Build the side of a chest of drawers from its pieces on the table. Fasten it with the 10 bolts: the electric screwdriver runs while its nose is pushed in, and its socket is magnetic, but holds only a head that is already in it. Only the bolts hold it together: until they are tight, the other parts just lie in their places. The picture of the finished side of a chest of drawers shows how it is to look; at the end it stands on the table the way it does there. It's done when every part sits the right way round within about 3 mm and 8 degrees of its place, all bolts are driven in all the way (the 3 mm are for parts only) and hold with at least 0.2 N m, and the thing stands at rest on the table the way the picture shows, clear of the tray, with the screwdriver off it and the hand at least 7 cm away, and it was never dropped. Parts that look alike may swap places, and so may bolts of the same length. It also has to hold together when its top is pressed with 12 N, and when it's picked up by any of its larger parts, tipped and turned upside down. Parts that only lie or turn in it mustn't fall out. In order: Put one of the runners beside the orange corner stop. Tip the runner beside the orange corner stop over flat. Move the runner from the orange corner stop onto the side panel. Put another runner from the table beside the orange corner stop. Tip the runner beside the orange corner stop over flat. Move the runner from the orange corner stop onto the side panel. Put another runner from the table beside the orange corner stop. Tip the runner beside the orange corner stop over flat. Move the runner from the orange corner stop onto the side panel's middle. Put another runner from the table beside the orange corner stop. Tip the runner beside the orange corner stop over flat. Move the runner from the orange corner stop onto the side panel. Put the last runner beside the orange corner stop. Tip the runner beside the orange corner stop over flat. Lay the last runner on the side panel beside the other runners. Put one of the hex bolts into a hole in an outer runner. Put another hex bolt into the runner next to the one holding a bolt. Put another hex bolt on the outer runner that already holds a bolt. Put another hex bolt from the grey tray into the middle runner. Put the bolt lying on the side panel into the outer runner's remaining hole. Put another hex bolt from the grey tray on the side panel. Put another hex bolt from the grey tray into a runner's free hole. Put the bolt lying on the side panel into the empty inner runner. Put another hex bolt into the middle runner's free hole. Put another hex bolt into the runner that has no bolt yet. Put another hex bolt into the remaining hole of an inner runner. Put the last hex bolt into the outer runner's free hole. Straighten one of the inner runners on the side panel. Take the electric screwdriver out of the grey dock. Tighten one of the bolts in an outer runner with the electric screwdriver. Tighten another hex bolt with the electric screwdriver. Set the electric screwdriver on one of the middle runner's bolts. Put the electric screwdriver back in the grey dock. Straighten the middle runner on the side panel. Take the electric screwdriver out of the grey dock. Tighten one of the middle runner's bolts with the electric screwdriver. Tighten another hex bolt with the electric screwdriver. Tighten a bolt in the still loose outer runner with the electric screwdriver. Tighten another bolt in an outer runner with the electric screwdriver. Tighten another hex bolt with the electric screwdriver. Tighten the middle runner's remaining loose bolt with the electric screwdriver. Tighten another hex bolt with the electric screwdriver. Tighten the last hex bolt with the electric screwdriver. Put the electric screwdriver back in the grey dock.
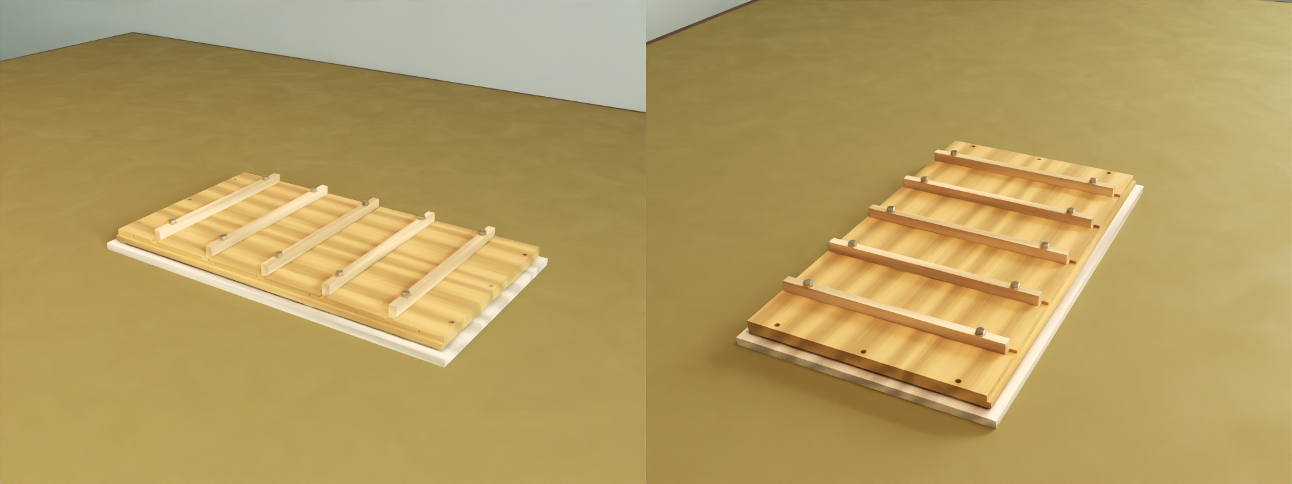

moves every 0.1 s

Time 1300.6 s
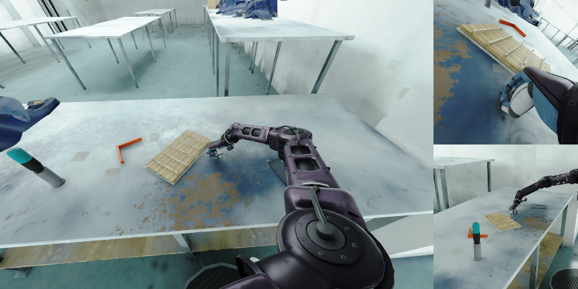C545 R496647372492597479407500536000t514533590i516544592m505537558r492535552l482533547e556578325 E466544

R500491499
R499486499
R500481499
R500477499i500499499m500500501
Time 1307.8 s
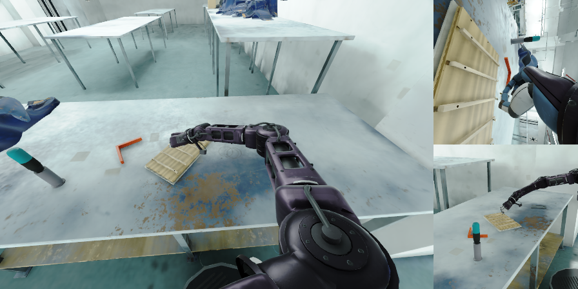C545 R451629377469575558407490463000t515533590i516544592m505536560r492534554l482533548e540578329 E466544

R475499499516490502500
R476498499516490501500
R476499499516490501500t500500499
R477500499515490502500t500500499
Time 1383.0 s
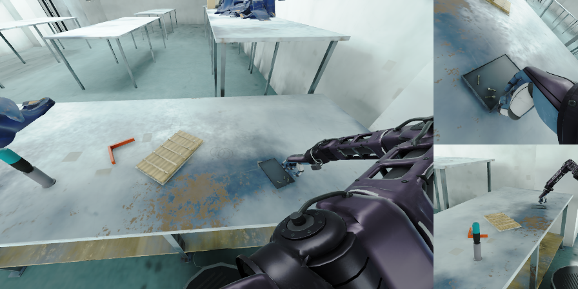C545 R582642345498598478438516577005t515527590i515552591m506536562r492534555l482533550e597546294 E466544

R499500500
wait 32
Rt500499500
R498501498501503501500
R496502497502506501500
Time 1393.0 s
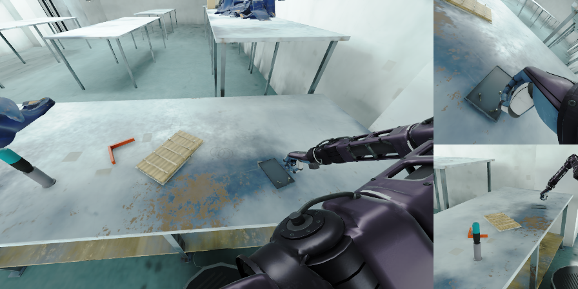C545 R576631343489598486455507589000t515533591i516544592m505536559r491534552l482533548e598535287 E466544

hold
Rt500502499
hold
hold
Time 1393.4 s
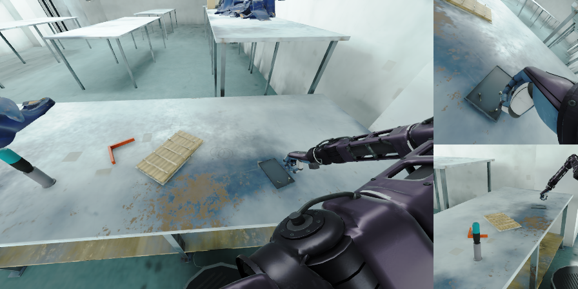C545 R576631343489598486455507589000t514533591i516544592m505536559r491534552l482533548e598535287 E466544

hold
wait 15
Rt501502499
hold
hold
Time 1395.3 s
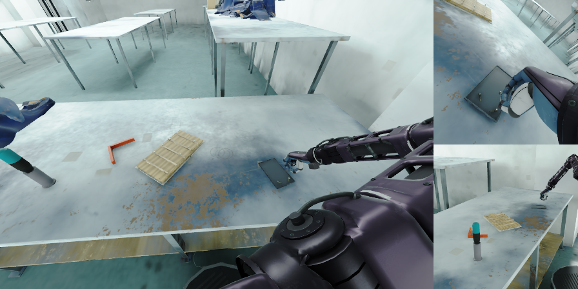C545 R576631343489598486455507589000t515533591i516544592m505536559r491534552l482533548e598535287 E466544

hold
hold
hold
hold
hold
hold
hold
hold
hold
hold
hold
hold
hold
hold
Rt500502499
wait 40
R499497499
R499491499
R499484500e501486500
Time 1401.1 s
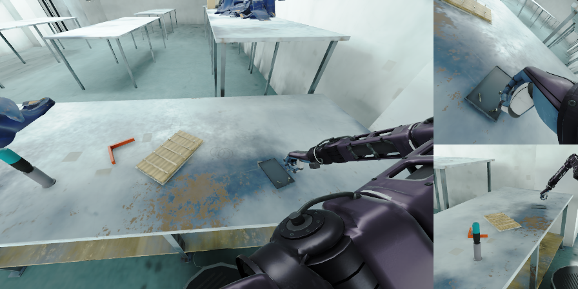C545 R576630343489598486455507589000t515533591i516544592m505536559r491534552l482533548e598534286 E466544

R499477500e502478501
R499472500e502473502
R498469500e502470502
R498466500t499502499e503467502
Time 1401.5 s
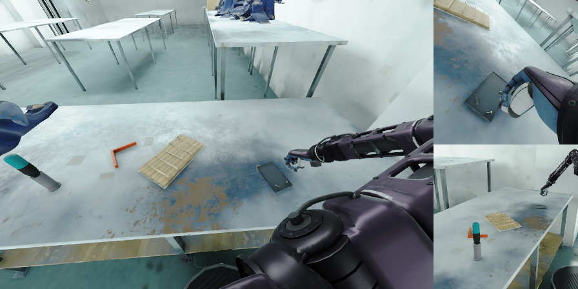C545 R576627343489599486455507589000t515533591i516544592m505536559r491534552l482533548e598532286 E466544

R499466500e504466502
R500468500e505468503
R499472499t500502499e506471503
R499476499e507475504
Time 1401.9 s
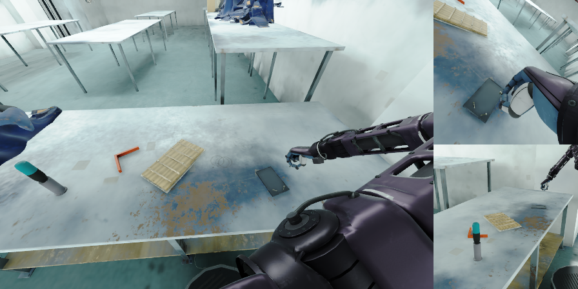C545 R576624343489599486455507589000t514533591i516544592m505536559r491534552l482533548e597529286 E466544

R499482500e507481504
R499490500e507489504
hold
hold
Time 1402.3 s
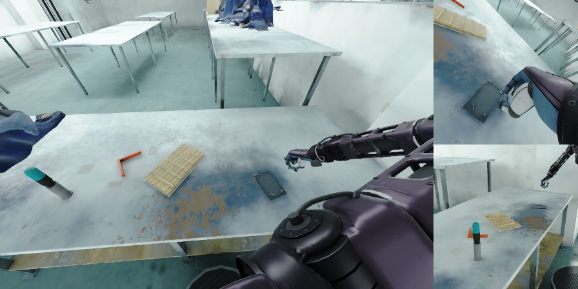C545 R577628343489598486455507589000t514533591i516544592m505536559r491534552l482533548e598532286 E466544

hold
hold
hold
hold
B500501501
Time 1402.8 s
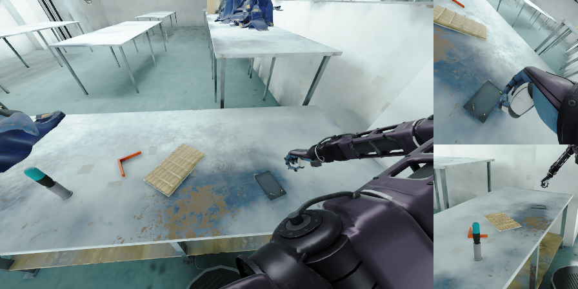C545 R576628343489598486455507589000t514533591i516544592m505536559r491534552l482533548e598532286 E466544

B502510506
B505524514
B508538521
Rt501502499 B509548527
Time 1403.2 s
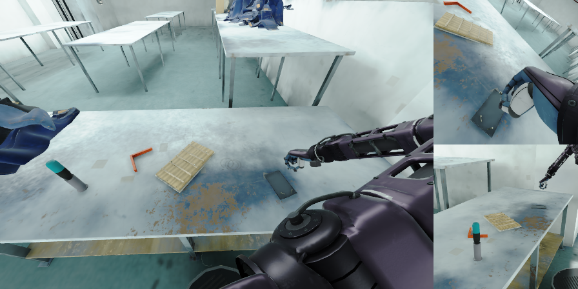C545 R575628342489598486455507589000t514533591i516544592m505536559r491534552l482533548e599532286 E466544

B510552529
B509548528
B508541523
B505526515
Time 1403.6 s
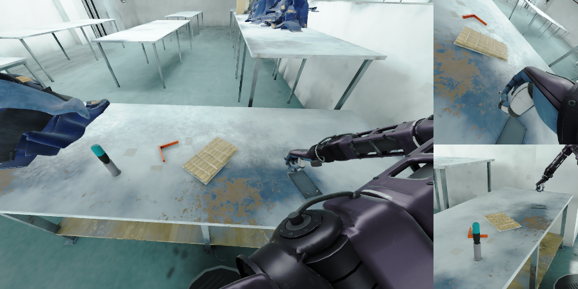C545 R577627343490599486455508589000t515533591i516544592m505536559r491534552l482533548e601532287 E466544

B503512507
B503510506
B507521512
B512536520
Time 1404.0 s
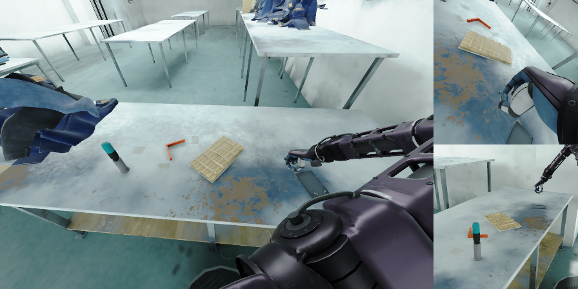C545 R575629342488598486455507589000t515533591i516544592m505536559r491534552l482533548e597532285 E466544

B515546525
B516550527
B515548526
Rt500502499 B513539522
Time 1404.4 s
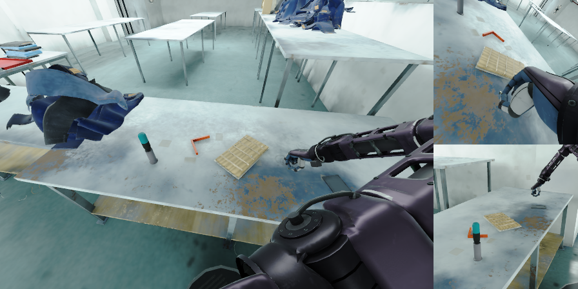C545 R577627343490599486455508589000t515533591i516544592m505536559r491534552l482533548e602532286 E466544

B509526515
B504512506
hold
hold
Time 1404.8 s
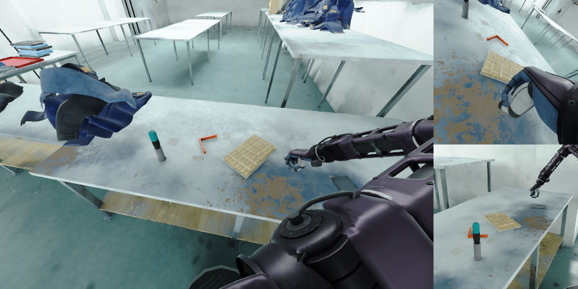C545 R577628343489598486455507589000t515533591i516544592m505536559r491534552l482533548e598532286 E466544

hold
R496498499
hold
hold
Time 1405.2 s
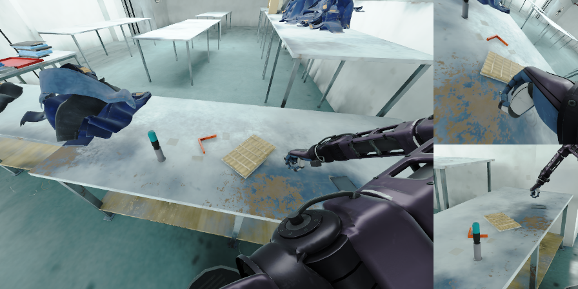C545 R576628343489599486455507589000t515533591i516544592m505536559r491534552l482533548e598532286 E466544

hold
hold
hold
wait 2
R497501499500498500500
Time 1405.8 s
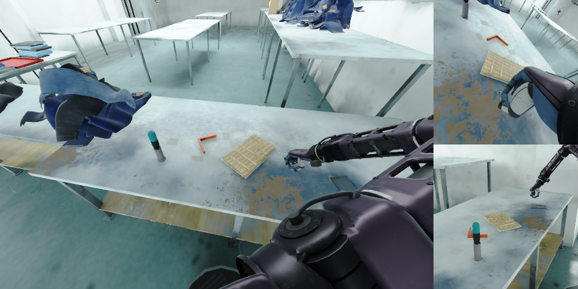C545 R576628343489598486455507589000t515533591i516544592m505536559r491534552l482533548e598532286 E466544

R495504499500494500500
R492507499500489500500
R489509498500486501500i500499499
R488510498500483501500
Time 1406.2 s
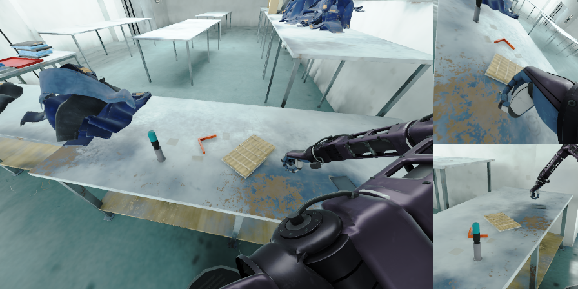C545 R574630342491598485443507582000t515533591i516544592m505536559r491534552l482533548e598535288 E466544

R486511498500482501500t500501499
R486512497500481500500m500500501
R486512496501480501500
R486512496501480501500
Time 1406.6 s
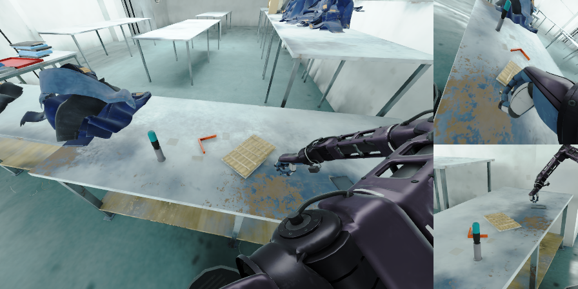C545 R568635341494598483423506564000t515533591i516544591m505536559r491534552l482533548e597541292 E466544

R486512497500481501500r500500501
R486512497500481500500
R485512497500481501500
R485512496500480501500
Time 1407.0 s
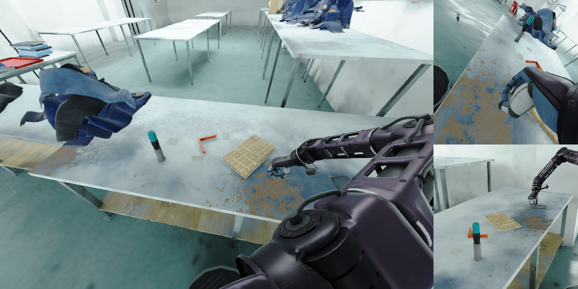C545 R563641339497598482408504540000t515533590i516544591m505536560r491534553l482533548e596548297 E466544

R486512496500480501500
R486512497501481500500
R486513497501481500500
R486512498500481501500
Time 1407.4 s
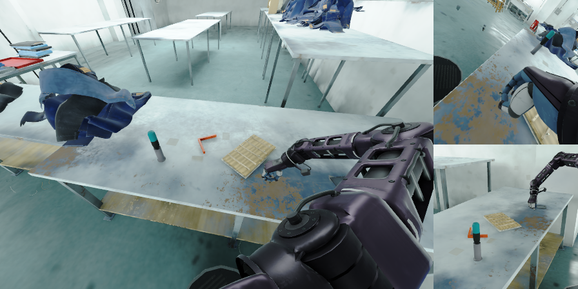C545 R557646338501599483401503512000t515533590i516544591m505536560r491534553l482533548e594556300 E466544

R485512499500480501500
R485512498500480501500
R486512497500481500500
R486512495500481500500
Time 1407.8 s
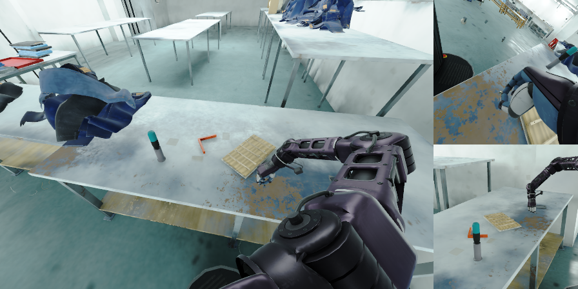C545 R552651337505599484401502483000t515533590i516544591m505536560r491534553l482533548e590565304 E466544

R486512496501481501500
R486513497501480501500
R487513497500481501500
R488513497500484500500
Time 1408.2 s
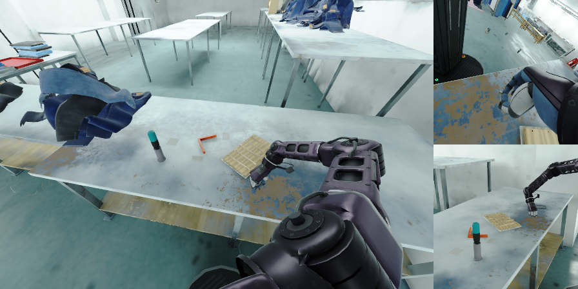C545 R547657336507599486410501457000t515533590i516544591m505536560r491534553l482533548e585573308 E466544

R491515497500487500500
R493517497500491500500
R495518498500494500500
R498518498501497500500
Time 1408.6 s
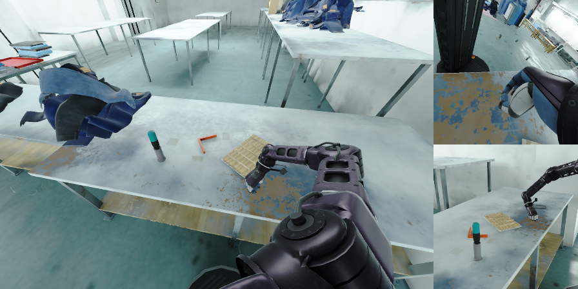C545 R544663335509599487417500445000t515533590i516544591m505536560r491534553l482533548e580580310 E466544

R500517498
R500515499
R499512499
R499507499
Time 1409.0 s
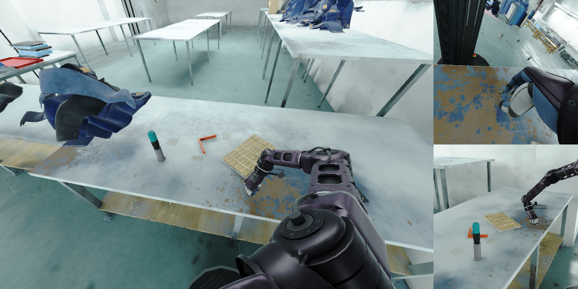C545 R544671335509599488418500443000t515533590i516544591m505536560r491534553l482533548e577584310 E466544

hold
R500500499
hold
hold
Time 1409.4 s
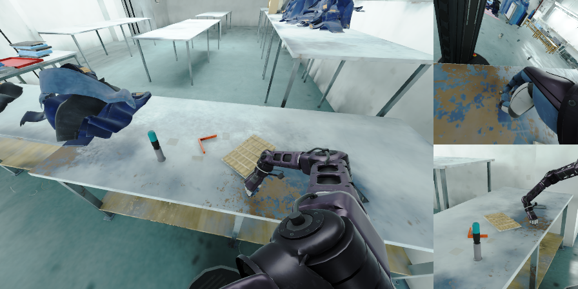C545 R544671335509599488418501443000t515533590i516544591m505536560r491534553l482533548e577585310 E466544

hold
R499501500
R499504501
R499507501
R499507500
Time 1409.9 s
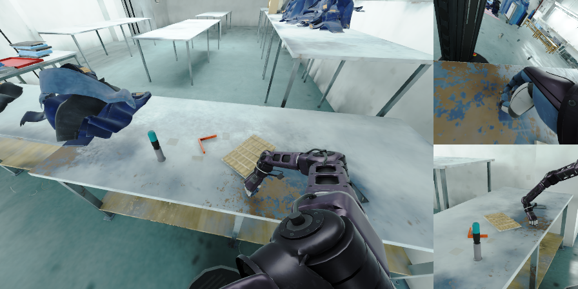C545 R544673335509599488418501443000t515533590i516544591m505536560r491534553l482533548e576586311 E466544

R498506499
R498505499
R499503499
hold
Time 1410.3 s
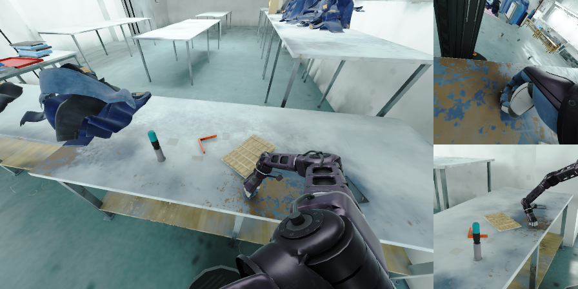C545 R544675335509599488418501443000t515533590i516544591m505536560r491534553l482533548e574588311 E466544

hold
hold
hold
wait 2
Rt500499500i500499500
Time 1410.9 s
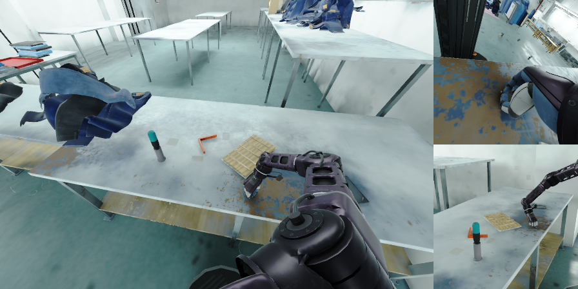C545 R544675335509599488418501443000t515533590i516544591m505536560r491534553l482533548e574588311 E466544

Rt500498500i500502500
Rt500495500i499505500
Rt500495500i499508500m500500501l500500501
Rm500500502r500500501
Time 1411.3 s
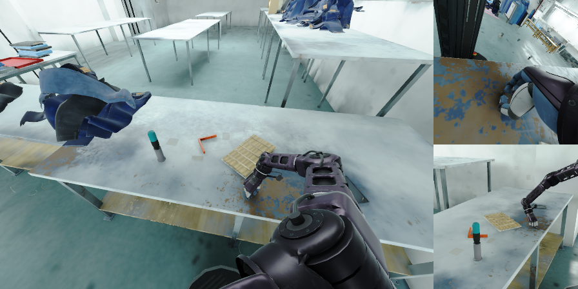C545 R544675335509599488418501443003t514528590i515550591m505536560r491534553l482533548e574588311 E466544

Rr500500502l500500501
Rl501500501
Rm500500501
hold
Rl500500501
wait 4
R500498499
R500495499500501500500
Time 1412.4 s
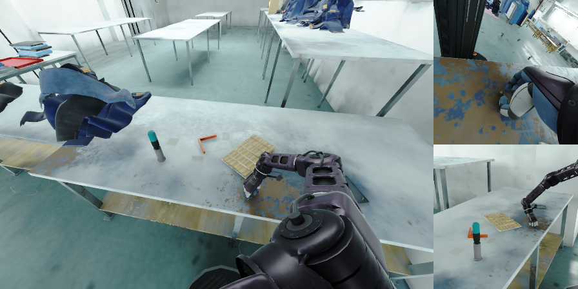C545 R544675335509599488418501443005t514527590i515552591m505536562r491534555l482533550e575588311 E466544

R500493500500503500500
R500492500500506500500
R500494499499510500500
R500495499499514501500
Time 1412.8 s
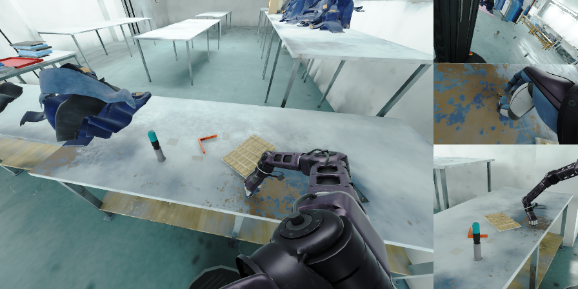C545 R544672335508599487413500451005t514527590i515552591m505536562r491534555l482533550e577586310 E466544

R501497498500516501500
R502498498500518500500
R502499499499519500500
R501499499499519501500
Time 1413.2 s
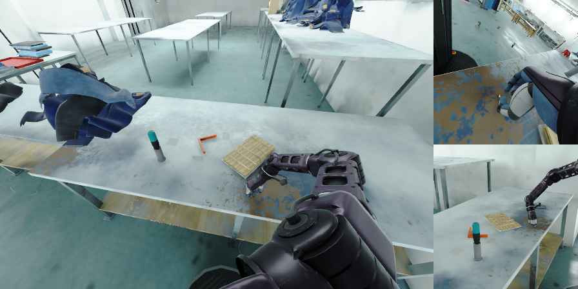C545 R544672335504599484403500474005t514527590i515552591m505536562r491534555l482533550e582582307 E466544

R500499498500519501500
R500499498500519500500
R500499499500519500500
R501499499500519501500
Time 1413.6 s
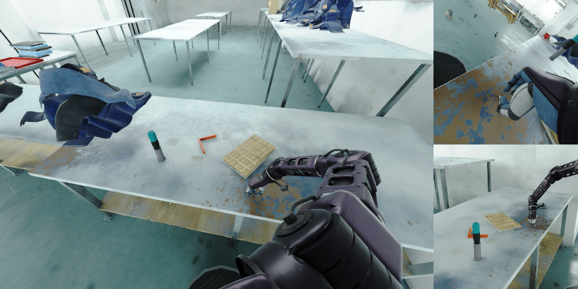C545 R545672335499599483400499502005t514527590i515552591m505536562r491534555l482533550e586579305 E466544

R501499499500519501500
R501499499500519501500
R500499499500519501500
R500500499499519500500
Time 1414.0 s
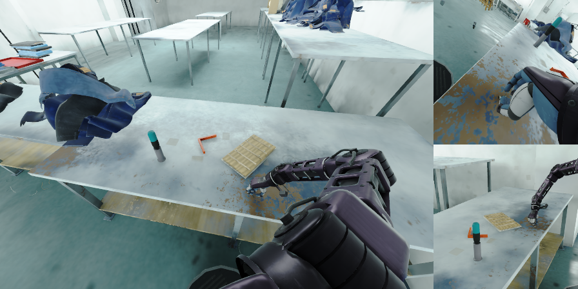C545 R545671334493598484404498529005t514527590i515552591m505536562r491534555l482533550e589576302 E466544

R500500498499519500500
R500499498500519501500
R501499498500519501500
R501500498500519501500
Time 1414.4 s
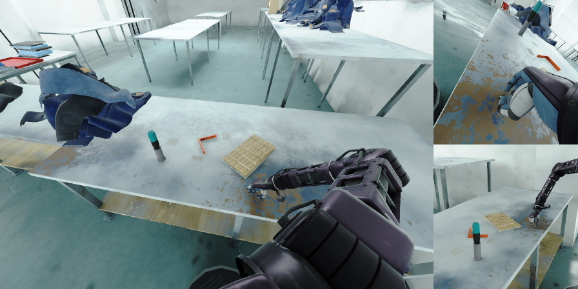C545 R546671334488598486416497554005t514527590i515552591m505536562r491534555l482533550e591573300 E466544

R501500499500519500500
R500501498499519500500
R499501498499519501500
R500500498499519501500
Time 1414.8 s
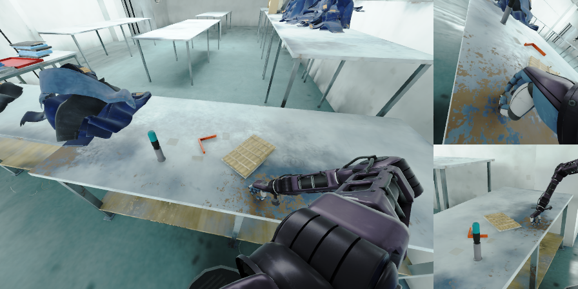C545 R546672334484598489434498575005t514527590i515552591m505536562r491534555l482533550e595575294 E466544

R502499498500519500500e512522461
R502498499500519500500
R501498499500519500500
R500498500500519500500
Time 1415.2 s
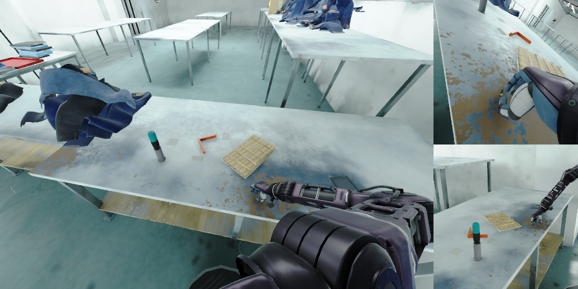C545 R547672333481598492457498590005t514527590i515552591m505536562r491534555l482533550e599586277 E466544

R501499499500519500500
R501500499500519501500
R501500499500519500500
R501500499500519500500
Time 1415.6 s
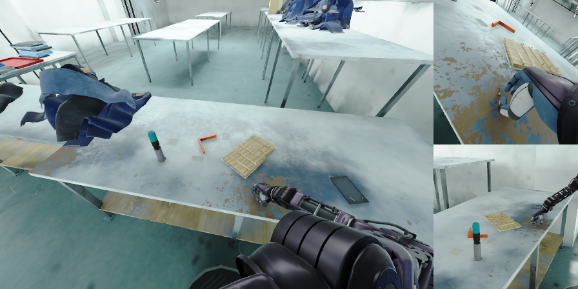C545 R548671333479598497483499599005t514527590i515552591m505536562r491534555l482533550e595599261 E466544

R500499499500520500500
R500500499500520500500
R499499499500519500500
R499499499500519500500
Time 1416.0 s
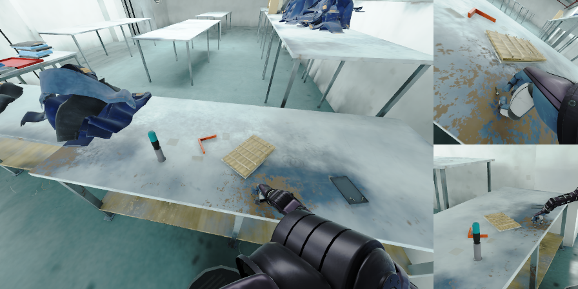C545 R548671333478598503511499599005t514527590i515552591m505536562r491534555l482533550e586610250 E466544

R499500498500519500500
R499500498500519500500
R499500498499518500500
R499500499499516500500
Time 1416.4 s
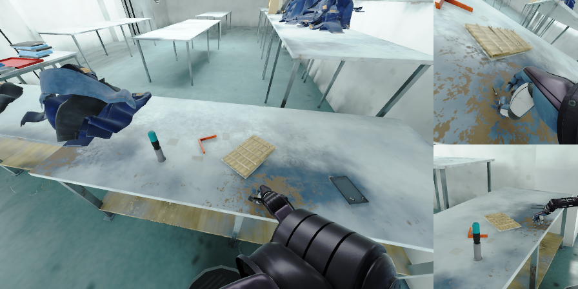C545 R549671332479597508538500593005t514527590i515552591m505536562r491534555l482533550e574619244 E466544

R499500500500513500500
R499500500500511500500
R499500499500507500500
hold
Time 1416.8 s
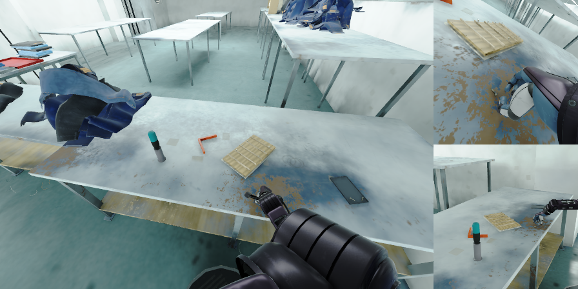C545 R549671332480597511551501586005t514527590i515552591m505536562r491534555l482533550e567623242 E466544

hold
hold
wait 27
R499500501t500499500i500501500
R497502503500498500500
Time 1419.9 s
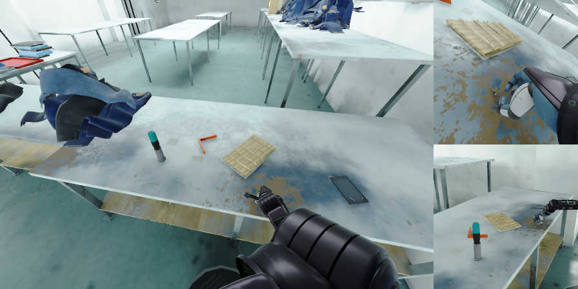C545 R549671332480597511552500585005t514527590i515552591m505536562r491534555l482533550e567623242 E466544

R494504506500496500500
R492505508500494500500
R491506508500494500500
R492508505500495500500
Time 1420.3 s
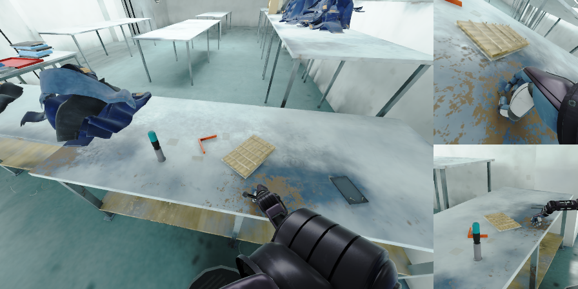C545 R546673335480597510546501589006t514526590i515553591m505536562r491534555l482533550e568623246 E466544

R495507503
R497506502
R498504501
R499502500
